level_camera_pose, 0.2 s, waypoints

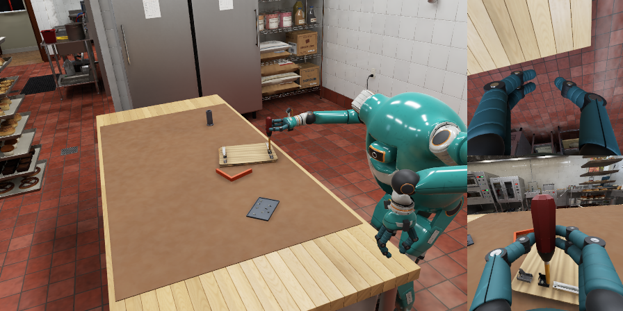R 137 754 1801, -94 5 -32, -32 1 95, 24, tips 0 -21 145, 12 21 146, -12 21 146. L 425 776 849, 0 100 0, 100 0 6, 29, tips 0 24 145, 12 -22 146, -12 -23 146. Base. Camera 1669, -3 45 89, 100 7 0
R534688700406505468468501595024t500500500i500500500m500500500 L606694462500600500600500506029t500500500i500500500m500500500 B500500500

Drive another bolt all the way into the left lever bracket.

R534689700406505468468501595010t500522490i500484494m500482493 Li500499500
